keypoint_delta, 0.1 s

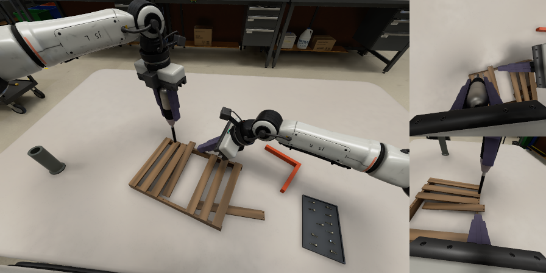R -10 469 365, -63 72 29, 41 -1 91, 0. L -110 350 413, 4 100 2, 86 -2 -50, 36. Base. Head 6 48. Camera 510, 0 74 67, 100 0 0

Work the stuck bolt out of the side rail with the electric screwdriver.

R500514499504506498504506498 L506495498466501520527499484 B500500500
